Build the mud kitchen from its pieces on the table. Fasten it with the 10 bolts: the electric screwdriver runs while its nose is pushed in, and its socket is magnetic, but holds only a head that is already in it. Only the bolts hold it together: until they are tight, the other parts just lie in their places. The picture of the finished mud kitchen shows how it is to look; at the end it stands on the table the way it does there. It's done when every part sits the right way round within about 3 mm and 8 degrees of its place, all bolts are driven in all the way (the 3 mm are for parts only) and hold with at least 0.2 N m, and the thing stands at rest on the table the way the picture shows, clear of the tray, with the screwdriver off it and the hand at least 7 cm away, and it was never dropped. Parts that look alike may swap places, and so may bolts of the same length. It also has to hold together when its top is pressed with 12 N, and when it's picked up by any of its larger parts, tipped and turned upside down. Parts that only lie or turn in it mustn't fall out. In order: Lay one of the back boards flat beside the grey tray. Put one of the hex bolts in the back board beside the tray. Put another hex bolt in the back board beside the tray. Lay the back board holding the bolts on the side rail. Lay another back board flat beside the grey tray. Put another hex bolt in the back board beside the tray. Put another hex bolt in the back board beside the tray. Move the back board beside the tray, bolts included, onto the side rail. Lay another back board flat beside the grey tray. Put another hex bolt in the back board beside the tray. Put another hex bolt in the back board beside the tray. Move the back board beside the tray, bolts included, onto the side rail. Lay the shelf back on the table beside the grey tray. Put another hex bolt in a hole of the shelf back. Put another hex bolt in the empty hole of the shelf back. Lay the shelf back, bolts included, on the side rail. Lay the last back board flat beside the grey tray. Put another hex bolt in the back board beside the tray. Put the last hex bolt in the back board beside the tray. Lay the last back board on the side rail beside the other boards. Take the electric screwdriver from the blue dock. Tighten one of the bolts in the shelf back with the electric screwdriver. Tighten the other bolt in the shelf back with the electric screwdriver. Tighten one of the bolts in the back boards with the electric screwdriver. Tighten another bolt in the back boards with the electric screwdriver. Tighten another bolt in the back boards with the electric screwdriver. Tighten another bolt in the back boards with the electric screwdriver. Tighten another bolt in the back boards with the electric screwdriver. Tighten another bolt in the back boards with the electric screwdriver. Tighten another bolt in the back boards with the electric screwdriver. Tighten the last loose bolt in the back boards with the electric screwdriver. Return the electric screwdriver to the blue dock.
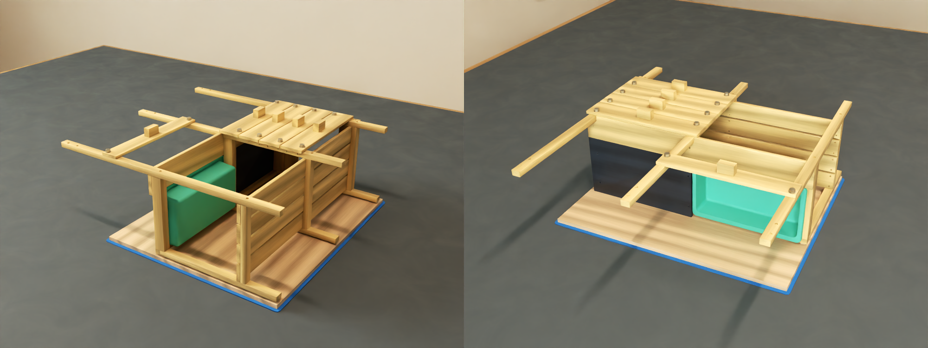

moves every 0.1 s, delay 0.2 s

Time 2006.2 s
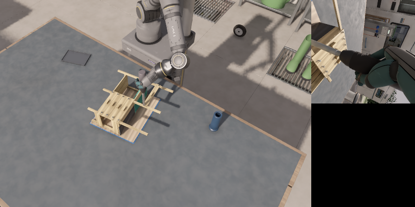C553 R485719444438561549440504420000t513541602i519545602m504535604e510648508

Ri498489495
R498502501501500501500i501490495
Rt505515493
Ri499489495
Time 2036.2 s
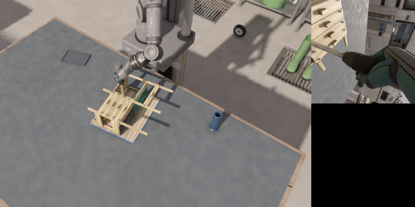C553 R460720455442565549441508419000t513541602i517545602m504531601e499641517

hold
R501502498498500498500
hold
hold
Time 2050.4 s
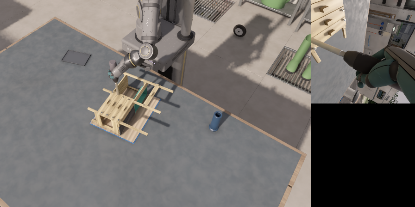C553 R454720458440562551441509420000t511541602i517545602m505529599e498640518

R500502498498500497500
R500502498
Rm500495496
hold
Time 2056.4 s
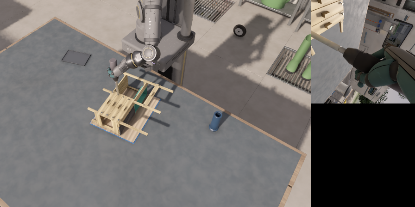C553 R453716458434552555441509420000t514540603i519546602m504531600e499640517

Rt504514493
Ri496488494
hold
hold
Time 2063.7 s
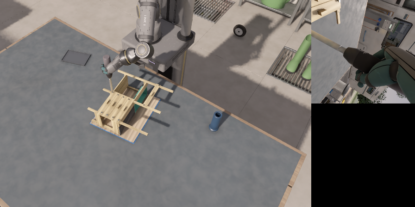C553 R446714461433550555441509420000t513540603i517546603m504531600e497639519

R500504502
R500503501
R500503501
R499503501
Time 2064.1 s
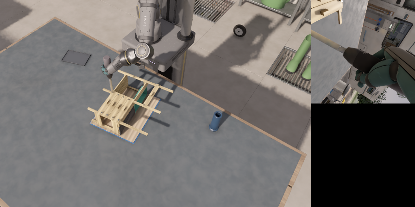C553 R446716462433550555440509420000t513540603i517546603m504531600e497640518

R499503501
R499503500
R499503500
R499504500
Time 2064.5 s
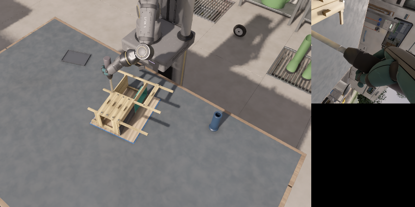C553 R447717462433550555441509420000t513540603i517546603m504531600e497640518

hold
R499503500
R499503500
hold
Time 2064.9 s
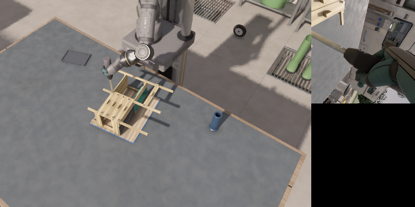C553 R447718462434551555441508420000t513540603i517546603m504531600e497640517

R498503500
hold
hold
R499502500
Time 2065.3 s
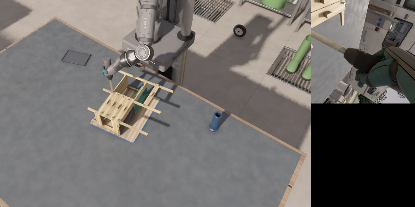C553 R447718462434551555441508420000t513540603i517546603m504531600e497640517

hold
hold
hold
hold
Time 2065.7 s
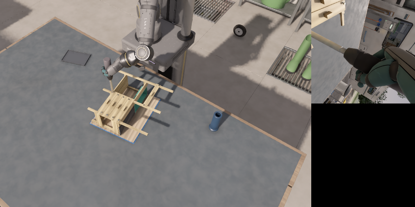C553 R447719461434551555441508420000t513540603i517546603m504531600e497640517

Rt502518491i500487494m500498499
R499502501500500499500t504526485i500482490m501496497
R499503501499500498500t504526484i498481490
R499503501498500497500i497481490m501496497
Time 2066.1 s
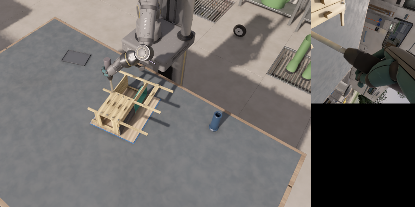C553 R447719461434551555441508420000t513541603i519545603m504531600e497640517

R499503500498500497500t506524486i499482490m501495496
R499503500498500497500
R500503500498500497500
R500503500498500497500
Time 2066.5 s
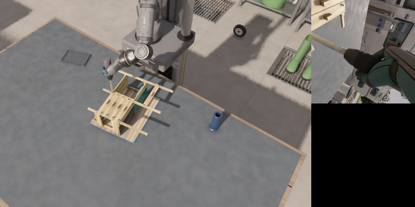C553 R446719462435555553441508420000t511543602i518544602m505530599e497640518

R500503500498500497500
R500503500498500496500
R500503499498499496500t507524486
R500503499498499496500
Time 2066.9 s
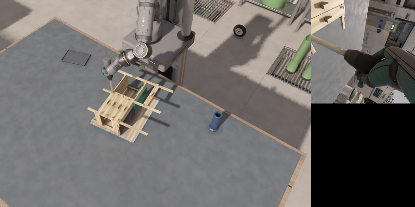C553 R447720462437558552441508420000t511542602i517544602m505530599e496639519

R500503499497500496500
R501503499497500496500t508524485
R501503499497500496500
hold
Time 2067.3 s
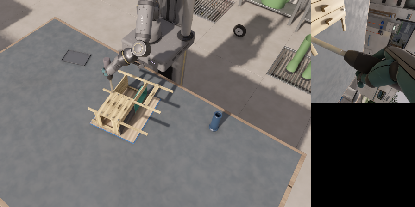C553 R446720462440562550442509419000t511542602i517544602m505530599e496639520

Rm500496497
hold
hold
Rm500497498
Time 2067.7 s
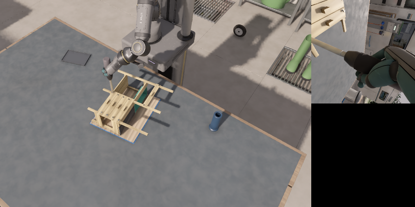C553 R447721462441564550442509419000t511542602i517544602m505529599e495638521

hold
R500502498
hold
Rt509525485
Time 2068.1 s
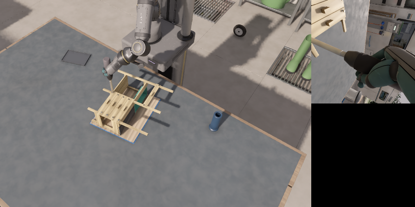C553 R447721462441564550442509419000t511542602i517544602m504530599e495638521

R501502498
hold
R501502499
R501502499
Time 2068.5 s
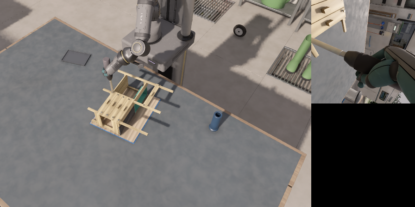C553 R446721462441564550442509419000t511542602i517544602m504530599e495639521

hold
R501502500
hold
hold
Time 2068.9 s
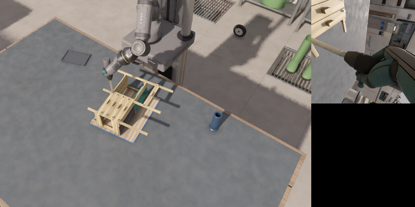C553 R447721462441564549442509419000t511541602i517544602m504530599e495638521

hold
hold
Rt509523487i499484491m500498499
R500501498501500501500t509520489i499486493m500499500
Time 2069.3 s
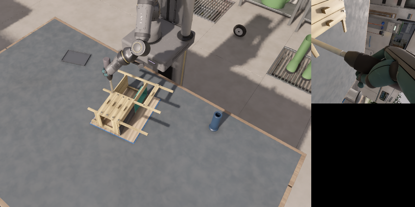C553 R447721462441564549442509419000t511541602i517544602m504530599e495638521

R500501498503500504500t509518491i499487493
R500501498504500506500t508517492m500499500
R501501499505500506500t507515493m500500499
R500501500505500506500i497488494
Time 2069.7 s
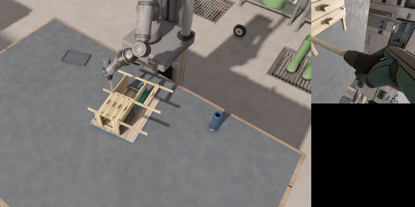C553 R446721462439560551441509420000t513541602i519544602m504530600e496639520

R500501501506500506500i497489495m500501500
R499502501504499505500
Rt506514494m500501502
R499502500i499490495
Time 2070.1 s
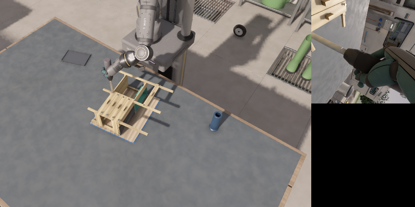C553 R447720462434552554440508420000t513541602i519545602m504530599e497640517

Rt508515493i501491496
hold
R499500500m500501500
R499491501i500489495m500500499
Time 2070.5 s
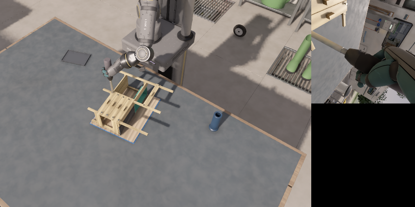C553 R447720462433551554441508420000t512540603i516546603m504531601e498641516

R500481501t507514494
R499481501
Rt506513494m500499500
R499496500501501500500
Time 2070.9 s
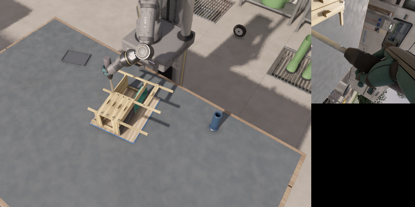C553 R447716462433551554441508420000t513541603i518546603m504531600e497640518

hold
Rm500499499
Rm500498498
hold
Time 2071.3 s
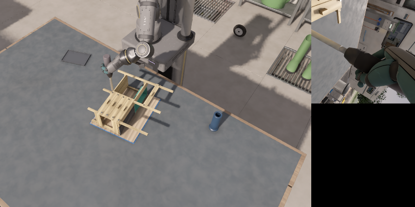C553 R447714462433550555440509420000t513541603i518546603m504531600e497639519

hold
hold
hold
hold
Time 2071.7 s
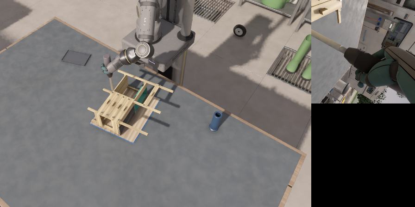C553 R447714462433550555440509420000t513541603i519546603m504530599e497639519

hold
Rm500498499
hold
Rm500498498
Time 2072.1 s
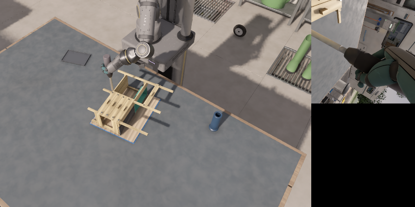C553 R447714462433550555440509420000t513541603i519546603m504530599e497639519

hold
hold
hold
hold
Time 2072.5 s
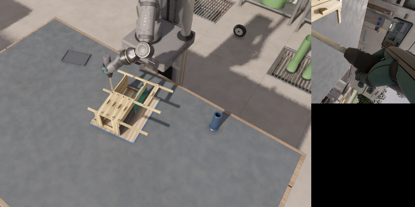C553 R447714462433550555440509420000t513541603i519546603m504530599e497639519

Rm500498499
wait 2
Rt505514494m501497498
Ri498490496
R499497499
R497495495m500497498
R494493487
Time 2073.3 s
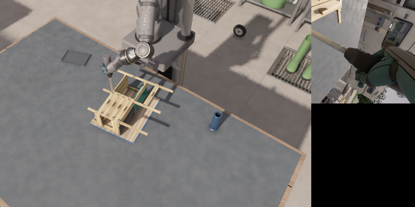C553 R447714462433550555440509420000t513540603i518546603m505529599e497639519

R491494477i500490496
R488496468e505512477
R486499462
R486500459500499500500
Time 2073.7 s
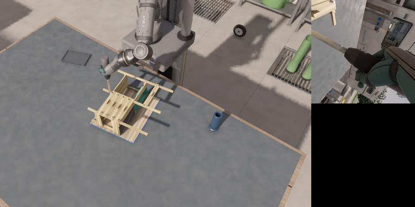C553 R445713456434550556440509420000t513540603i517547603m504529598e497640517

R486500459
R486500460
R488500464500499499500
R491502473
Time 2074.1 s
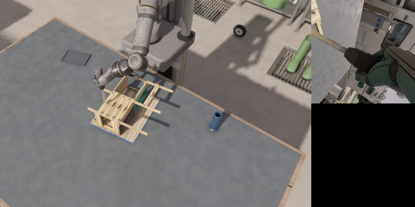C553 R440713441434550556440509420000t513540603i518547603m504529598e498647506

R493503483m500497497
R496503493
R498502498
R499501500
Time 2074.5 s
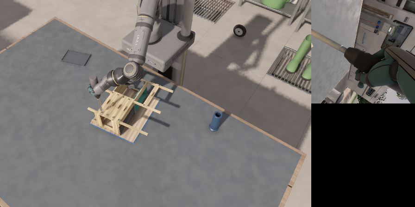C553 R437714431434550556441510420000t513540603i518547603m504529598e497654497

hold
hold
hold
Ri499489495
hold
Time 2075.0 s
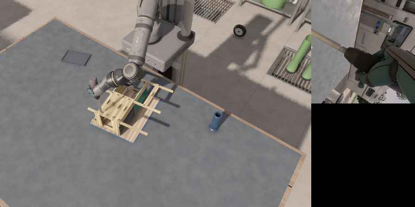C553 R437714431433550555441510420000t513540603i518546603m504529598e497655497

hold
Ri499490496
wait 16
Rt504514494
hold
hold
R500500501
R500502502
R501504503500500500500
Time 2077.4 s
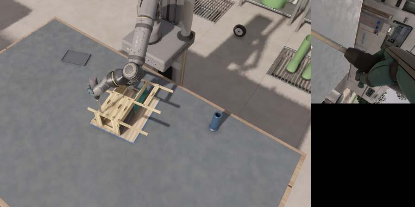C553 R437714431433550555441510420000t513540603i517547603m504529598e497655497

R501505503
R500505502
R499504502
R499503501
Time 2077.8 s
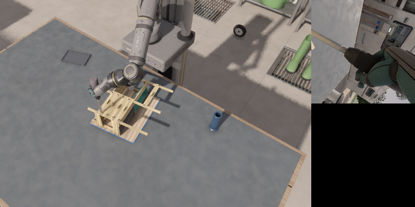C553 R438716432433550556441510420000t513540603i517547603m504529598e497655497

R499503501
R499503501
R499503501
R499504501
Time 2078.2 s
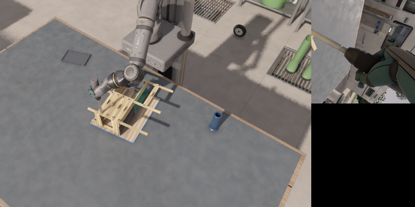C553 R438717432433550556441510420000t513540603i517547603m504529598e497655496

hold
R500504501
hold
R500504500
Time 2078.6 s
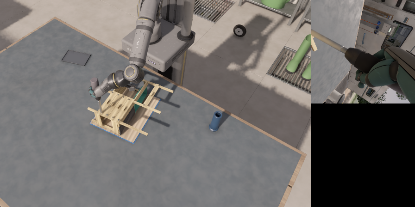C553 R438718432433550555441510420000t513540603i517547603m504529598e497655496

R499503500
R498503501
R498503501
R499504501
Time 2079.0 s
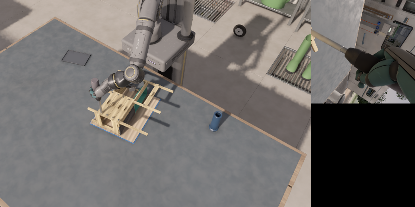C553 R438719432433550555441510420000t513540603i517547603m504529598e497656496

hold
R499503501
hold
hold
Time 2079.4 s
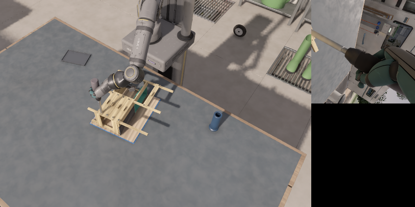C553 R438719432433550555441509420000t513540603i517547603m504529598e497656496

Rm501498499
Rt506520489i500486493m501496497
R499503501500500499500t507526485i500482491m501494496
R500503500499500498500t507526484m501494495
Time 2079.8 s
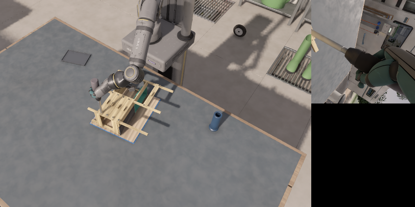C553 R438719432433550555441509420000t513540603i517547603m504529598e497656496

R500503500498500497500t507524485i499482490
R500503500498500497500
R500504500498500497500t508523486
R500504500498500497500
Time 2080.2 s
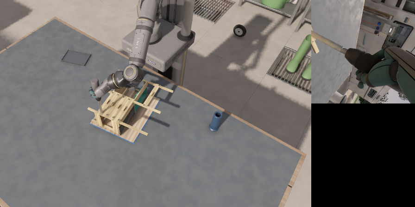C553 R438719432435553554441509420000t512542602i517546603m505528597e497655496

R500504500498500496500i499483491
R500504500498500496500
R500504500498500496500
R500504499498500496500
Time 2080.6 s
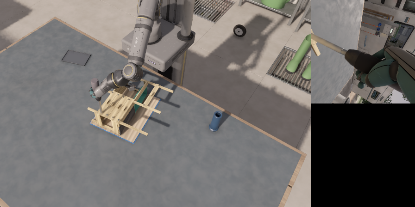C553 R438720432436556553441509420000t512542602i517545602m505528597e496654497

R500503499498500496500
R500503499498499496500t509523486i498483491
R501503500497499496500
R501504500
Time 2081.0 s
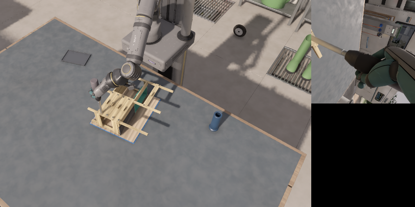C553 R438720432439560551442510419000t512542602i518545602m505528597e495653498

R502503499498500497500m500495496
hold
R502503498
hold
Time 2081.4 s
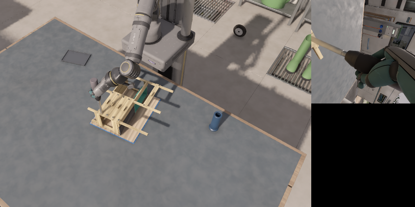C553 R437721432440563550442509419000t512542602i518545602m505527597e495653499

R501503498
R501503498
Rt510524486
R501503499
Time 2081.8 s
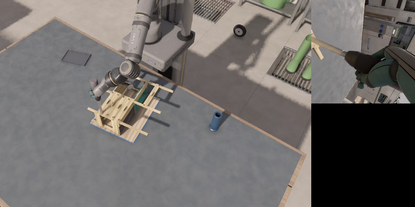C553 R438721432440563550442510419000t512542602i518545602m505527597e495653499

hold
R501503499
hold
hold
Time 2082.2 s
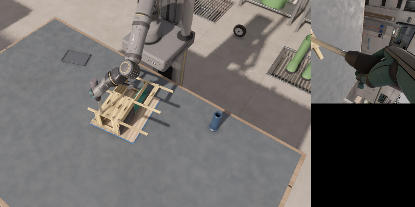C553 R437721432441563550442510419000t512542602i518545602m505527597e495653499

R502503498i498483490
R502504498
Rt510525485
R501503499i499484492
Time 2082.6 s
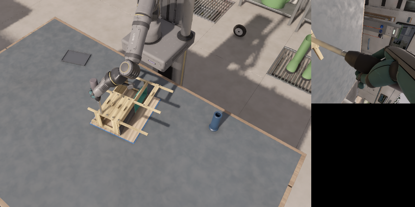C553 R437721432440563550442510419000t512541602i518544602m505527597e495653499

Rt511525485
hold
hold
R500503499500500500500t511523486i500484492m500497497
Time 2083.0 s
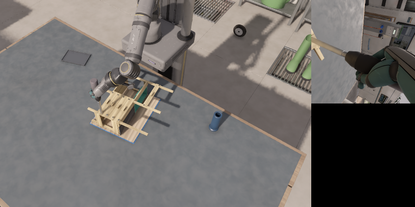C553 R438721432441563550442510419000t512541602i517545602m505527596e495653499

R500502499502500502500t511521489i500486493m500498498
R500501499503500505500t510519490i500487494m500498499
R500501499504500506500t508517492i498486493m500499499
R501502499505500506500t507516493i496486493
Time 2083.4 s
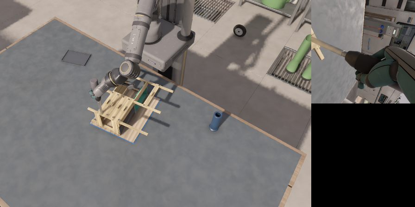C553 R438721432441563550442510419000t512541602i518545603m505527596e495653498

R499501500506500506500i498488494m500499499
R498502501506500506500t509519491i502492497m500500501
R498502500504500505500
R499502500t508517492i500490496
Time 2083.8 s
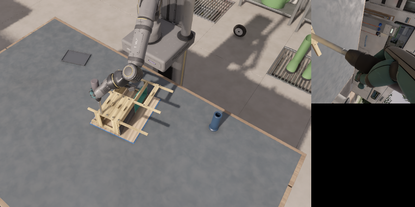C553 R438721432436555554441510420000t513539604i515545602m505527596e496655496

Rt507515493i499488495m500499499
hold
hold
R499501501i500489495
